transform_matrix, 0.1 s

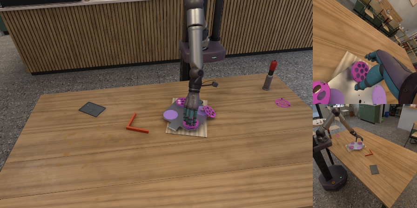R 596 -147 75, 1 -2 -100, 94 -35 2, 96, tips 15 -9 124, 21 101 126, 4 103 125, -13 104 121, -27 100 104. Base. Camera 1454 -401 877, -78 5 -62, 10 99 -4
matrix: 0.350 0.937 0.015 0.596 0.937 -0.350 -0.017 -0.147 -0.011 0.020 -1.000 0.075; gripper: 0.096; thumb: 0.015 -0.009 0.124; index: 0.021 0.101 0.126; middle: 0.004 0.103 0.125; ring: -0.013 0.104 0.121; little: -0.027 0.100 0.104
base: 0.000 0.000 0.000

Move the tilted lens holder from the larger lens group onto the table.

matrix: 0.199 0.980 -0.017 0.585 0.980 -0.199 -0.001 -0.125 -0.004 -0.016 -1.000 0.082; gripper: 0.095; thumb: 0.015 -0.008 0.125; index: 0.021 0.102 0.126; ring: -0.013 0.103 0.121; little: -0.028 0.101 0.103
